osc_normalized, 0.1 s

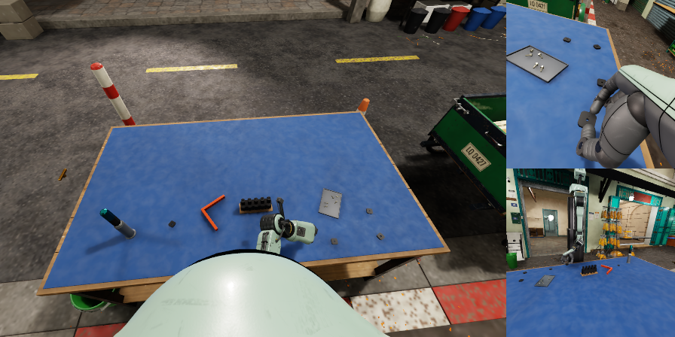R 448 -249 52, 32 -10 -94, -32 -95 0, 11, tips 23 35 129, 24 75 130, 8 54 77, -14 51 69. Base. Camera 104 -7 968, 61 -6 -79, -10 -100 0

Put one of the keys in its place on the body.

[0.040, 0.026, 0.060, 0.000, 0.009, 0.109, 0.89, 0.000, 0.000, 0.000, 0.000, 0.000, 0.000, 0.000, 0.000, 0.000, 0.000, 0.000, 0.000, 0.000, 0.000, 0.000]
